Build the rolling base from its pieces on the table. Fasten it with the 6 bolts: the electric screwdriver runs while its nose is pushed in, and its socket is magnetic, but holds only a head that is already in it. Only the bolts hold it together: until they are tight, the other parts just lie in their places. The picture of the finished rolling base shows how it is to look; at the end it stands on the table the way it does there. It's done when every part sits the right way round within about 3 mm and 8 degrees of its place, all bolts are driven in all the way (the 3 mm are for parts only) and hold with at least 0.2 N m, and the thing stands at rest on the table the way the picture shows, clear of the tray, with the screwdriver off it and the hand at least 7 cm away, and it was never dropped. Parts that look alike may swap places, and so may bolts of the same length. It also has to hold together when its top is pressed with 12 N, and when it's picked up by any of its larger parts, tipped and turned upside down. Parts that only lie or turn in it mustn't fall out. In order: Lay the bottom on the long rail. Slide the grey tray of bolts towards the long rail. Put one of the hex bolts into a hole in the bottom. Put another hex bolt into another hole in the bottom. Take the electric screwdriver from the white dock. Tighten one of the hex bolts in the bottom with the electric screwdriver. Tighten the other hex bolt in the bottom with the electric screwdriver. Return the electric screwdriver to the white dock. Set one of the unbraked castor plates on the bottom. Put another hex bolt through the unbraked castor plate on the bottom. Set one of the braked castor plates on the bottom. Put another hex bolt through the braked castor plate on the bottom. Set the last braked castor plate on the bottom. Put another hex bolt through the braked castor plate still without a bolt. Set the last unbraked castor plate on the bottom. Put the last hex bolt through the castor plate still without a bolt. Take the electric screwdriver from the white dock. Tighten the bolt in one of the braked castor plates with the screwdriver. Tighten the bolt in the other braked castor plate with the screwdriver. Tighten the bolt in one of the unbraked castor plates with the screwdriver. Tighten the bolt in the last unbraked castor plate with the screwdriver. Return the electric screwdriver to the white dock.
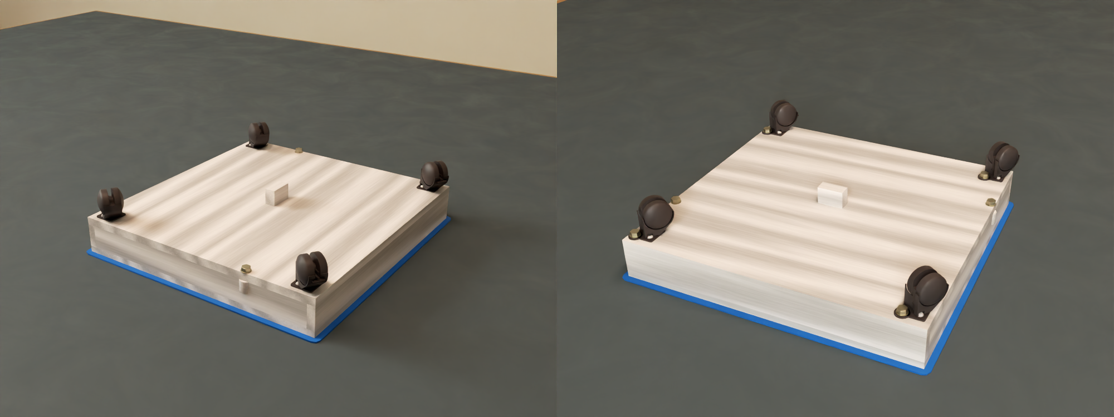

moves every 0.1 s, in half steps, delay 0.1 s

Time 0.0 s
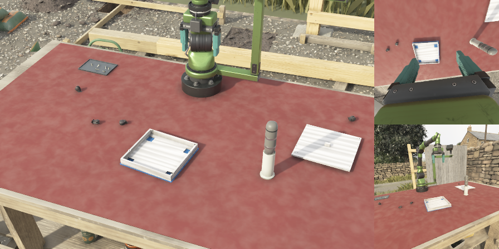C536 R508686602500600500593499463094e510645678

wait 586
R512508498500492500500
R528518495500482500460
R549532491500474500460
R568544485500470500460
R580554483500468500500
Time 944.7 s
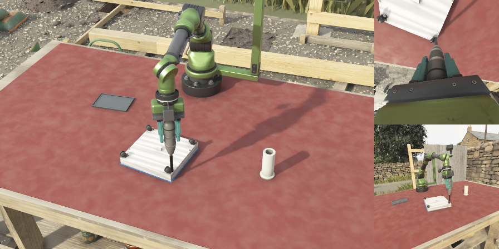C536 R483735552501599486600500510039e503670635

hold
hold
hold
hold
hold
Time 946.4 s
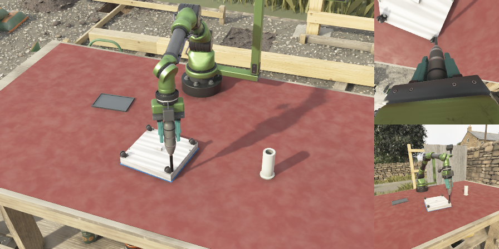C536 R483735552502599486600500510039e500670635

hold
hold
hold
hold
hold
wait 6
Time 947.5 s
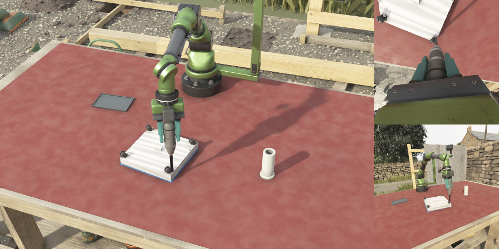C536 R483735552502599486600500510039e500670635

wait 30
R500510500
R500502500
R500488500
R500472500
R491452504
R468438516
R443448531
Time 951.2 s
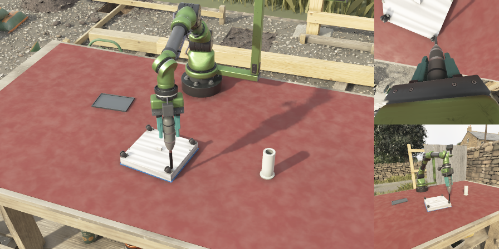C536 R482729552502599486600500510039e500669636

R420468542
R407484548
R403488547
R407490546
R413496545
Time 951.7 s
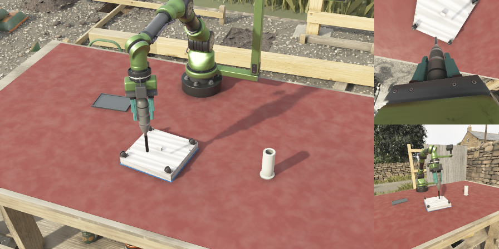C536 R461721563502599485600500510039e491665643

R428506538
R455518523
R481520510
R494510503
hold
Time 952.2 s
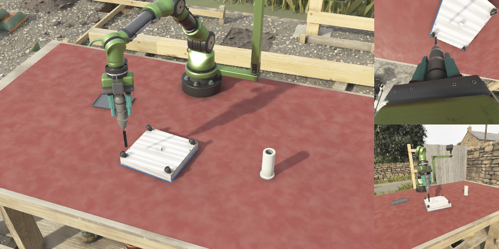C536 R445724572502599485600500510039e485665646

R500498500498500500500
hold
hold
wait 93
R500498502
R503502516496500501500
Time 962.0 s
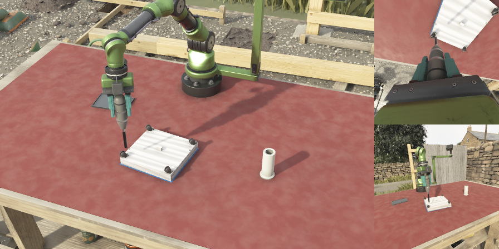C536 R445725572501599485600500510039e485664646

R506506531492500501500
R506510531488500502500
R506514521486500503500
R505516515486500503500
R505514515486500503500
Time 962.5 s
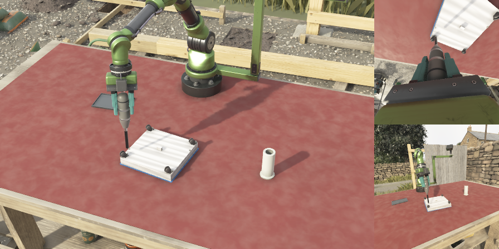C536 R446728578499597475600503509039e488657655

R503514516484500503500
R503512514486500503500
R501510508492500501500
R498506500
R498504498
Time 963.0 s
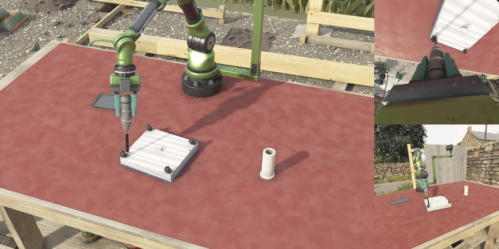C536 R447732581497593464599506509039e491653662

R498502498
hold
hold
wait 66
R500498498
R500500498
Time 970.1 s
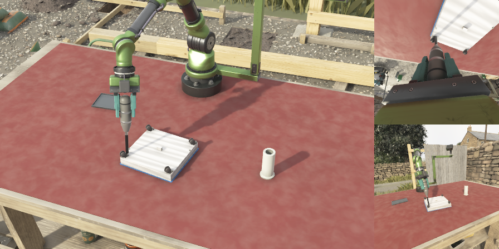C536 R446733581497593465599506509039e490653661

R500502500500504500500
R498502500499516496500
R498500500499528494500
R498500500499534494500
R498500500499536492500
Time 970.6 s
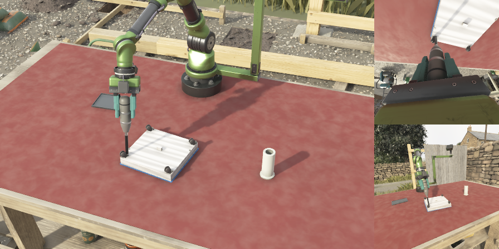C536 R446733581495593465600503494039e491653661

R498500500499536492500
R498500500499536494500
R498500500499534494500
R498502500497534493500
R498502502499536494500
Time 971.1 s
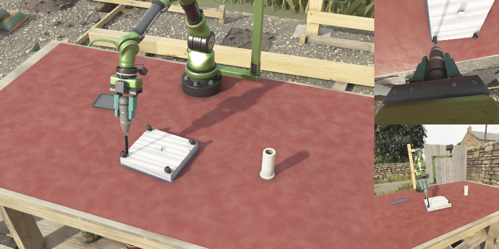C536 R446733581490593466592495461039e494653660

R500502502499536494500
R500502500499534492500
R500498500499530492500
R500498500499518496500
hold
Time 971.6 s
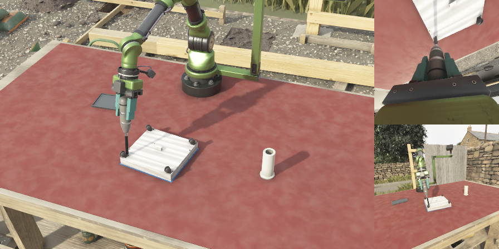C536 R445734581486594468575489434039e496653659

hold
hold
hold
hold
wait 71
R500498498
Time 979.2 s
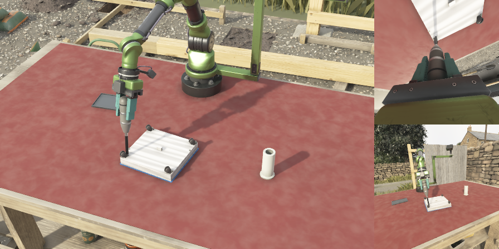C536 R445734581486594468574489434039e496653658

R499496492506500499500
R497494486512500498500
R495496485512500498500
R497496482512500498500
R497496482514500497500
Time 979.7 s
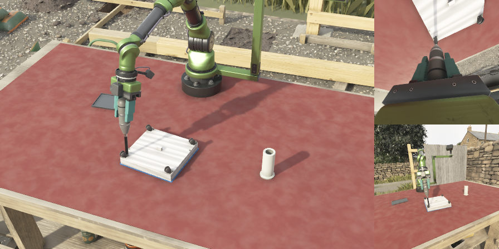C536 R445733578488596476574493433039e495656654

R497496482514500497500
R497498482512500498500
R497498482512500498500
R498498488508500499500
R499500496
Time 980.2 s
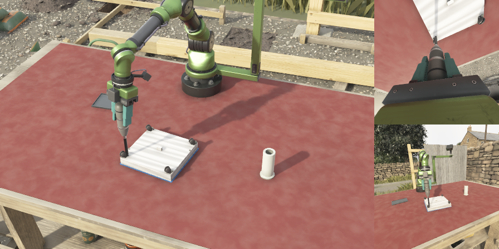C536 R444733573490599489574500433039e492663644

hold
R500500500
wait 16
R500498500
R500496500
R500494500
R500494498502500500500
R500496498
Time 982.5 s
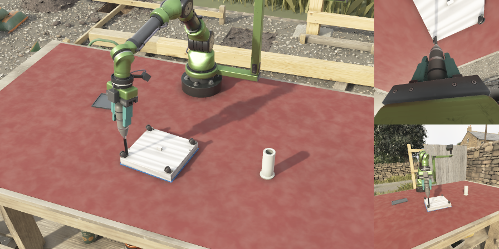C536 R444733573490599489574500433039e492664643

R500500500
R500500500
R500500500
hold
R500500500
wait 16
R500504500
R500508500
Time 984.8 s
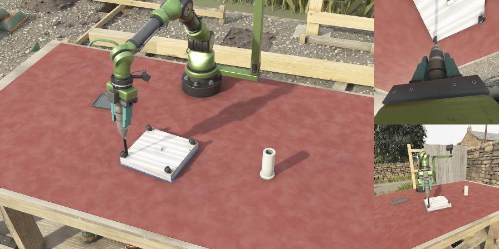C536 R444733573490599490574500433039e492665643

R500512500
R500512500
R500512500
R500512500
R500514500
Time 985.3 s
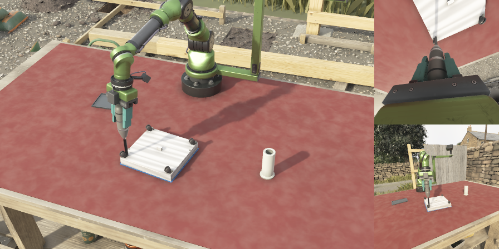C536 R444734573490599490574500433039e491665643

hold
R500514500
hold
R500516500
hold
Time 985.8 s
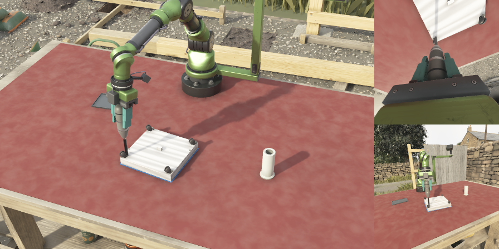C536 R444734573490599490574500433039e491665643

hold
hold
hold
hold
hold
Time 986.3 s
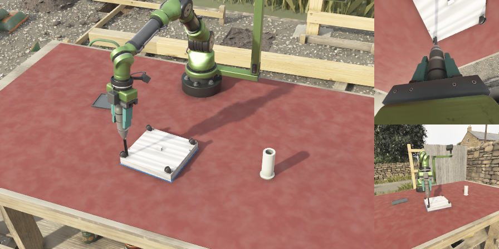C536 R444734573490599490574500433039e491665643

hold
hold
hold
hold
hold
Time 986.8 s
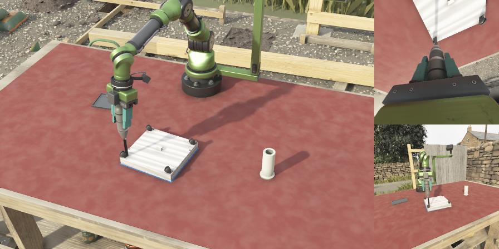C536 R444734573490599490574500433039e491665643

R500514500
R500516500
hold
hold
hold
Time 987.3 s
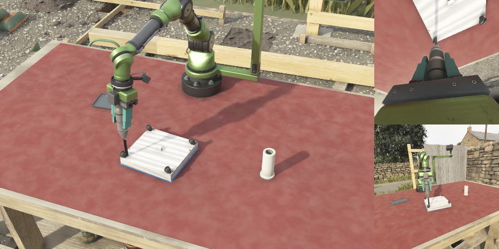C536 R444735573490599490574500433039e491665643

hold
R500516500
hold
hold
R500516500
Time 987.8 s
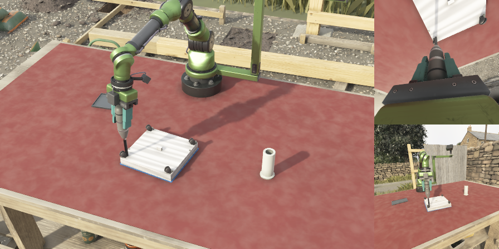C536 R444735573490599490574500433039e491665643

hold
hold
hold
hold
hold
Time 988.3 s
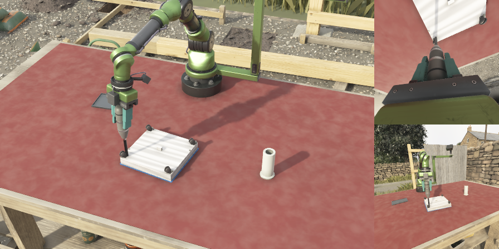C536 R444735573490599490574500433039e491665643

hold
R500516500
hold
hold
hold
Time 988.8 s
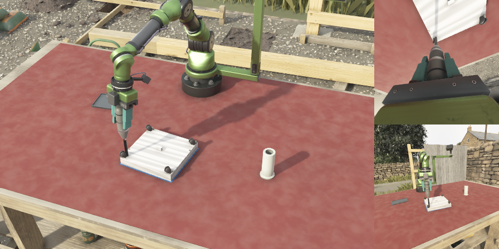C536 R444735573490599490574500433039e491665642

hold
hold
hold
hold
R500516500
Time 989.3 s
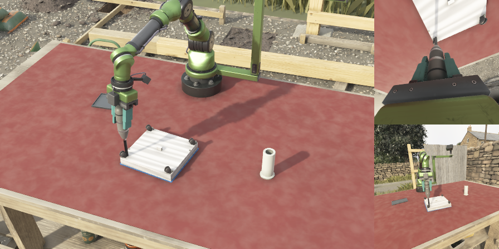C536 R444735573490599490574500433039e491665642

hold
hold
hold
hold
hold
